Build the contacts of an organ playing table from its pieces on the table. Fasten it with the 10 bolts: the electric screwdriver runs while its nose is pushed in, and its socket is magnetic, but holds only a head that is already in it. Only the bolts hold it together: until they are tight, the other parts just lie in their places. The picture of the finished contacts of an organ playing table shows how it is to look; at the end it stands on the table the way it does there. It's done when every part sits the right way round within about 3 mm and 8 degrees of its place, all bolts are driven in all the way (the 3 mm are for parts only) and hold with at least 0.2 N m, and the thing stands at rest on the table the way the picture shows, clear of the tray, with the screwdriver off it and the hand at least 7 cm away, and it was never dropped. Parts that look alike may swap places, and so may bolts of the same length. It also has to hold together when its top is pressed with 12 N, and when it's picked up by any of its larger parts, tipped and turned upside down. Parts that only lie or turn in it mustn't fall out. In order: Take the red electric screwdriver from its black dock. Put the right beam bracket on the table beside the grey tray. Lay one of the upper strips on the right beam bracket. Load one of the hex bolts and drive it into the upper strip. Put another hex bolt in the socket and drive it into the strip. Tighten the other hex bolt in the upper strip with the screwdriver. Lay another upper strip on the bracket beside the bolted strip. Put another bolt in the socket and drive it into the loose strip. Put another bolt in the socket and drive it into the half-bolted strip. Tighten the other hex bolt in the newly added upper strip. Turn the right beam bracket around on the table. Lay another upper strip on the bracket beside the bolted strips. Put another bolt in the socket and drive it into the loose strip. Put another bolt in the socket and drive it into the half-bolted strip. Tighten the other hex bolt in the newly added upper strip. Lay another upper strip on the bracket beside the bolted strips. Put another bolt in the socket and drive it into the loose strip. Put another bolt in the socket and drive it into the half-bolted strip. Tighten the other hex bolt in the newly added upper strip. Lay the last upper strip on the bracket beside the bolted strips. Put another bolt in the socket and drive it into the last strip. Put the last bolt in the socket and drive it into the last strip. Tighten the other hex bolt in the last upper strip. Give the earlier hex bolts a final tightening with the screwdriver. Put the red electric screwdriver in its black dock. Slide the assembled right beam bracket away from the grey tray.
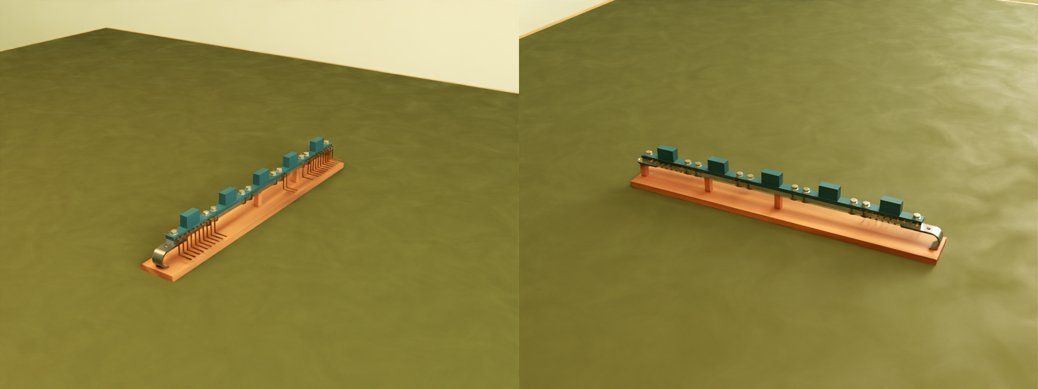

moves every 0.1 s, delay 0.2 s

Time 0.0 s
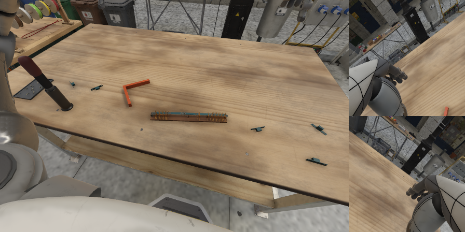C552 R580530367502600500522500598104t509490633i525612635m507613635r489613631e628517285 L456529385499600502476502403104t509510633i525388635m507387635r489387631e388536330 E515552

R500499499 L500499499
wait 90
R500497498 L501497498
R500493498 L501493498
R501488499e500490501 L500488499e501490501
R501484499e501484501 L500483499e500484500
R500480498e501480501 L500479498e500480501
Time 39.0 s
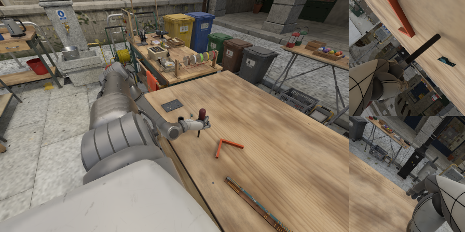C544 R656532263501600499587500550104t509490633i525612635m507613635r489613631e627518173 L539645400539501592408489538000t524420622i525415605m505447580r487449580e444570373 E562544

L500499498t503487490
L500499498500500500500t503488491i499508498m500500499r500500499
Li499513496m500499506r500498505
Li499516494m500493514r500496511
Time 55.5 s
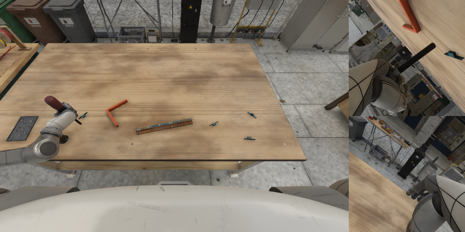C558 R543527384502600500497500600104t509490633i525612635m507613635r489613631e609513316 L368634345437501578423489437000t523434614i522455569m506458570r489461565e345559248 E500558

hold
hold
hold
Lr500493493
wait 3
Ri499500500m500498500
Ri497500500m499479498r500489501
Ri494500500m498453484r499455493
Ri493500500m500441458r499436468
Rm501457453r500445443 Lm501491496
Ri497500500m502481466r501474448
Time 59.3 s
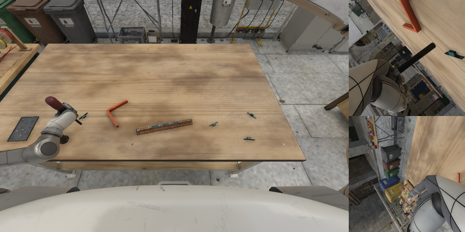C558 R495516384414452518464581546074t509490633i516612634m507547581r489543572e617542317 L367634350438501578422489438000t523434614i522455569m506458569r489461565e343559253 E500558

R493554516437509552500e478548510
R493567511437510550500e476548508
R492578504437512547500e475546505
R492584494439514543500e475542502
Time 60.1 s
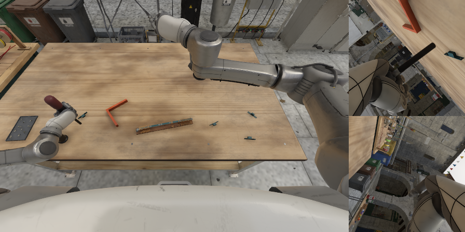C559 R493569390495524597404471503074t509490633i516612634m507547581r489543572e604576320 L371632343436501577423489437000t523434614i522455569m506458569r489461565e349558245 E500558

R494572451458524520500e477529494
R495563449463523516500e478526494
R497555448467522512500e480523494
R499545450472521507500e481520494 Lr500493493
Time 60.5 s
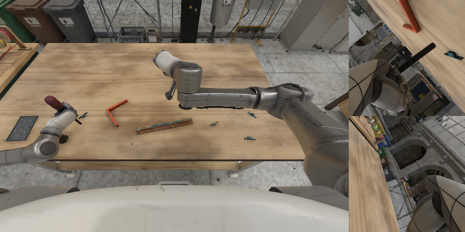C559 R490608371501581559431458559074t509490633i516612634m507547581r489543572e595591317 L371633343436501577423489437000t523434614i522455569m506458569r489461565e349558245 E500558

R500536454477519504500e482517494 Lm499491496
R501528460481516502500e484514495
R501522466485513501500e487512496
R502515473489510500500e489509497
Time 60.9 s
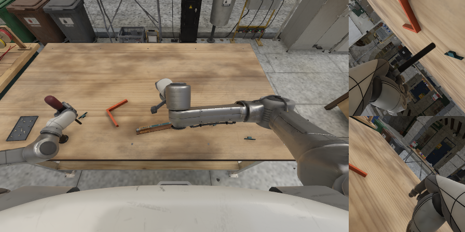C559 R490629349500598520458482589074t509490633i516612634m507547581r489543572e588601313 L371633343436501577423489437000t523434614i522455569m506458570r490461565e349558245 E500558

R502510481492507499500
R502505489495504499500e494502499
R501501495498502500500 Lm500491496
hold
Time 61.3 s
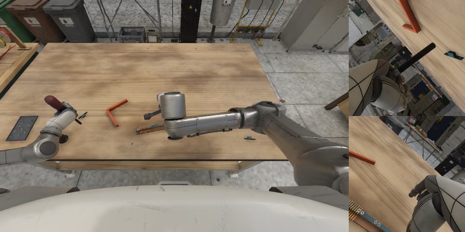C559 R490637337501600503473498596074t509490633i516612634m507547581r489543572e584605311 L371632343436501577423489437000t523434614i522455569m505458570r490461565e349558245 E500558

hold
R501499499
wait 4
R501500499t501503501i500495501 Lr499493493
R500506499t501507501i500491501 L502492499m501492495
R499514498t502510501i500489501 L502485500499500499500
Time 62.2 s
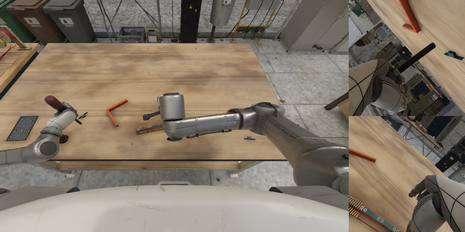C559 R490637336501600501475500597074t509490633i516612634m507547581r489543572e583606311 L371633343436501577423489437000t523434614i522455569m506457570r490461565e349559246 E500558

R499525498t502511500i500490500 L505474500
R499533499t502509499i500490498e500510492 L509465501499499499500
R499529499t502509498i500489495 L515463502499497498500
R500521498t502509495i500489492 L522466504498497497500
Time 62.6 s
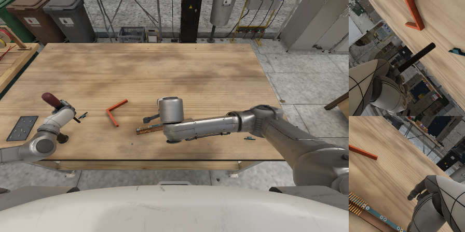C559 R490644336502600501475500597058t510500634i516600636m507547581r489543572e583608309 L372627343436502577423489437000t523434614i522455569m506458569r489461565e348554245 E500558

R500511498t502510492i500490490 L528474505498497497500m499491496
Rt502510490i500491493 L531484505498496497500
Rt502510493i500491496 L527493503498496497500
Rt502510496i501490499 L519499502498497498500
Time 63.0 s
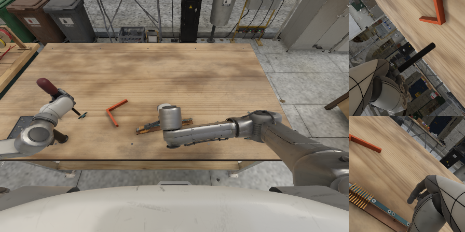C559 R489653335501600501475500597038t513512629i517585627m507547581r489543572e583611306 L380613345433506574426490434000t523434614i522455569m506458569r489461565e348548245 E500558

R501499499i501495500 L510500500
Rt501505500i501495500 L504499499
Rt501504500i501495500
Rt501504500
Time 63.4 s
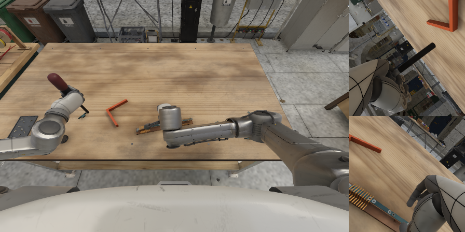C559 R489654335501600501475500597021t515524622i517574624m507547581r489543572e583611306 L388613346430509571429490431000t523434614i522455569m506457570r489461565e349554248 E500558

Rt501504500
Rt500501500
Rt500503499i500496499m500500499r500500499
Rt500506499i500493498m500500496r500500497
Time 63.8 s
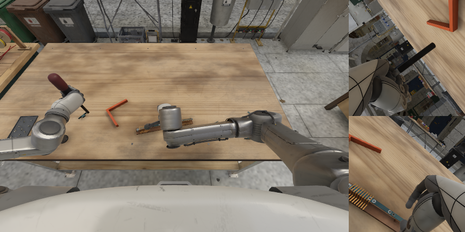C559 R489654335501600501475500597014t516529622i518570624m507547581r489543572e583611306 L388613346430509571429490431000t523434614i522455569m506457570r489461565e349554249 E500558

Rt501507498i501493497
Rt500500501i499503501m500500501r500500501
Lr500493492
hold
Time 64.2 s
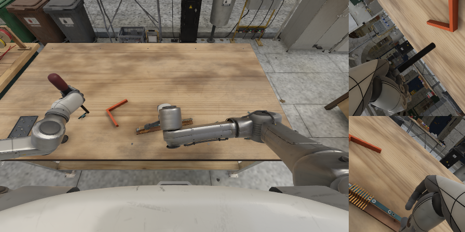C559 R489654335501600501475500597006t517534621i519564622m507547577r489543569e583611306 L388613346430509571429490431000t523434614i522455569m506457570r489461565e349554249 E500558

Rt500499500i500502500
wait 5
Lr499493493
hold
Li500495494
hold
hold
hold
hold
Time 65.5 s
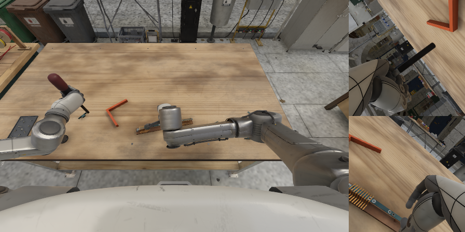C559 R489654335501600501475500597011t517532622i518570623m507547580r489543571e583611306 L388613346430509571429490431000t523434614i522454569m506457570r489461564e349554249 E500558

hold
Lm500492496
hold
hold
Li500495493
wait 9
Li500496493
hold
hold
R501500499
R501503500
R501507501
R502511501
R502513500
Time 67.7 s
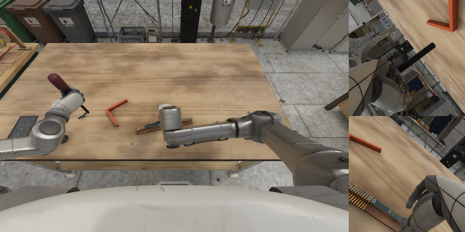C559 R489655336501600501475500597011t517532622i518570623m507547580r489543571e583611306 L388613346430509571429490431000t523434614i522455569m506457570r489461564e349554249 E500558

R502512500
R501510500e499500499 Lm500492495
R501509499
R501508499 Lr500492494
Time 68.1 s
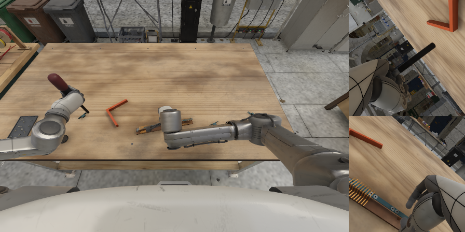C559 R489660336501600501475500597011t517532622i518570623m507547580r489543571e584613304 L388613346430509571429490431000t523434614i522455569m506457570r489461564e349554249 E500558

R501507499500500500500
R501505499
R501504499
R501502499 Lr499493493
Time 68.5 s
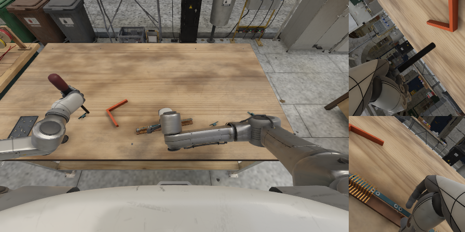C559 R489664336502600501475500597011t517532622i518570623m507547580r489543571e584614303 L388613346430509571429490431000t523434614i522455569m506458569r490461565e349555249 E500558

hold
R501500499t500501500i500499500 Lm500491496
Rt501504500i500496500
hold
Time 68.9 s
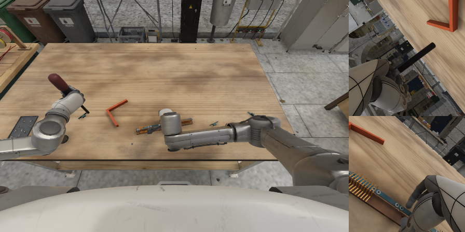C559 R489665336502600501475500597011t517532622i518570623m507547580r489543571e584614303 L388613346430509571429490431000t523434614i522455569m506458569r490461565e349555249 E500558

Rt501505500i501495500 Lr500493492
Rt501505500i501495500
hold
Rt501504500i500495500
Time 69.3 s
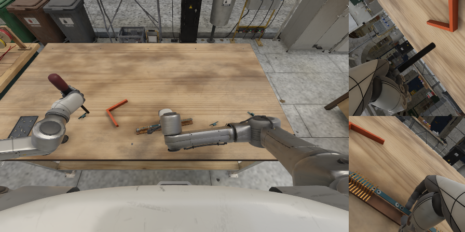C559 R489665336502600501475500597004t517536622i519566624m507547580r489543571e584614303 L388613346430509571429490431000t523434614i522455569m506457570r490461565e349555249 E500558

Rt501504500i500495500
Rt500500501i500499500 Lr499493493
Rt500504498i501496497m500500499r500500499
Rt501509496i502491494m500500497r500500497
Rt501514494i502487493
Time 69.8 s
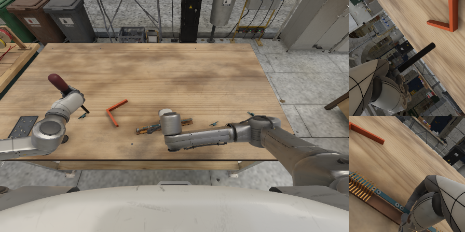C559 R489665336502600501475500597000t518540623i519562624m507547580r489543571e584614303 L388613346430509571429490431000t523434614i522455569m506457570r490461565e349555249 E500558

Rt501512495m500500497r500500497
Rt501512496m500500497r500500497
Rt501512496m500500497r500500497
Rt501512496m500500497r500500497
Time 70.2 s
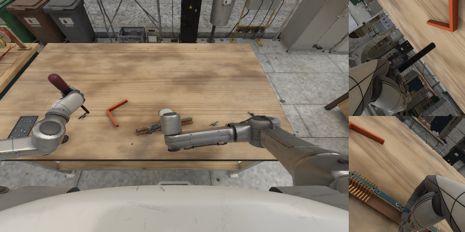C559 R489665336502600501475500597000t518542621i519560623m507547576r489544568e584614303 L388613346430509571429490431000t523434614i522455569m506457570r490461565e349555249 E500558

Rt501512495m500500497r500501497
Rt500512495m500500497r500501497
Rt500512495m500500497r500501497
R501498499t500511495m500500497r500501497 Lm499492495
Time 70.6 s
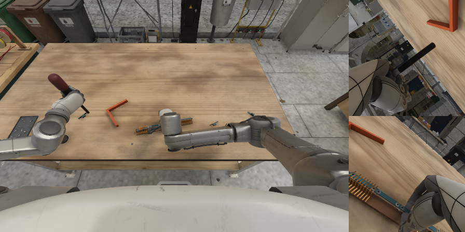C559 R489665336502600501475500597000t518542622i519561623m507547573r489544564e584614303 L388613346430509571429490431000t523434614i522455569m506457570r490461565e349555249 E500558

R501497499t500511495m500501497
R501495499t500511495r500501499
R500492499t500511496r500501499
R500488499t500511496m500501499
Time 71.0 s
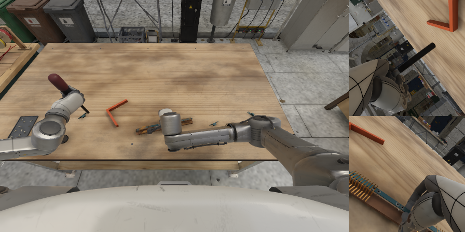C559 R489665336501600501475500597000t518542621i519561623m507548569r489545561e584614303 L388613346430509571429490431000t523434614i522455569m506458569r490461565e349555249 E500558

R501484499t500511496
R501481499t500511495e499492509
R501478499t500511495 Lm500491496
R501477500t500511495
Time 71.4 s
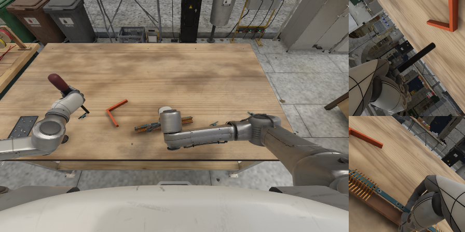C559 R489660336501600501475500597000t518542621i519561623m507549568r489546560e584613304 L388613346430509571429490431000t523434614i522455569m505458569r490461565e349555249 E500558

R501477499t500511496 Lr499493492
R501477499t500511496
R501477499t500511496
R501477499t500511496e497490509
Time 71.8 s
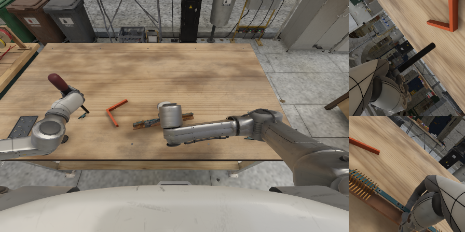C559 R489650336501600501475500597000t518542621i519561623m507549568r489546560e584610307 L388613346430509571429490431000t523434614i522455569m506457569r489461564e349554248 E500558

R501477500t500511496
R501477500t500511496
R500477499t500511495
R500477498t500511495
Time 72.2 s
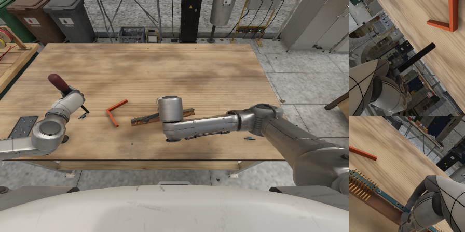C559 R489641337501600501475500597000t518542621i519561623m507549568r489546560e583607310 L388613346430509571429490431000t523434614i522455569m506457569r489461564e349555248 E500558

R501478498t500511495
R501481499t500511496e496491509
R501486499t500511496
R501490500t500511496
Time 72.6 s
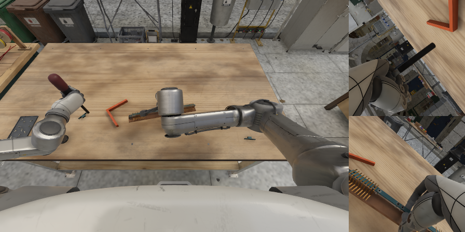C559 R489631336501600501475500597000t518542621i519561623m507549568r489546560e581604313 L388613346430509571429490431000t523434614i522455569m506457569r489461564e349555248 E500558

R501494499t500511496 Lr500493493
Rt500511496
R501499499t500511496
Rt500511495 Lm500492496
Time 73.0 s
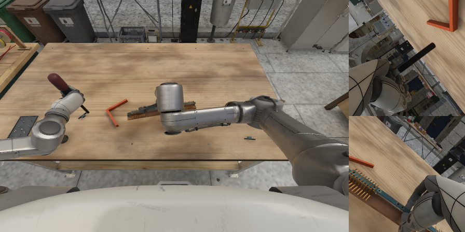C559 R489628336501600501475500597000t518542621i519561623m507549568r489546560e580602315 L388613346430509571429490431000t523434614i522455569m506457569r490461564e349554248 E500558

Rt500511495
Rt499511495
Rt499511496
Rt499511496
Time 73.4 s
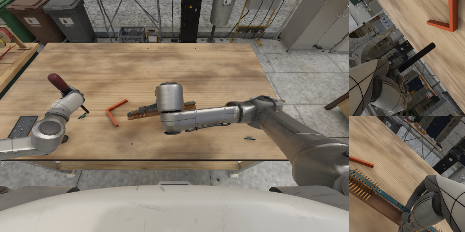C559 R489628336502600501475500597000t518542621i519561623m507549568r489546560e580602315 L388613346430509571429490431000t523434614i522455569m506457570r490461564e349554248 E500558

Rt499511496 Lr499493493
Rt499511496 B500503500
Rt499511496 B500508500
Rt499511495 B499512499
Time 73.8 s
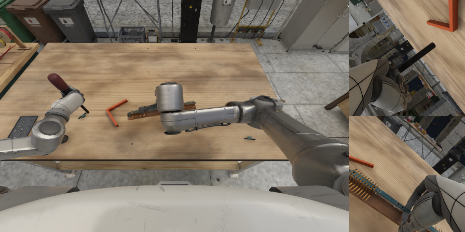C559 R489628336501600501475500597000t518542621i519561623m507549568r489546560e580602315 L388613346430509571429490431000t523434614i522455569m506457570r490461564e349554248 E500558

Rt499511495 Li500497493 B499516499
Rt499511495 B499521499
Rt499511496 B498526499
Rt499511496 B498529499
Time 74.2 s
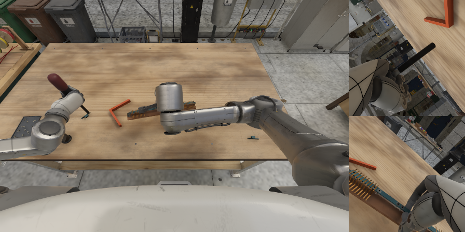C558 R486628339501600501475500597000t518542621i519561623m507549568r489546560e578602318 L385613349430509571429490431000t523434614i522455569m506457570r489461564e347555251 E500558

Rt499511496 B498533499
Rt499511496 B498537499
Rt499511496 B498541498
Rt499511496 B498544498
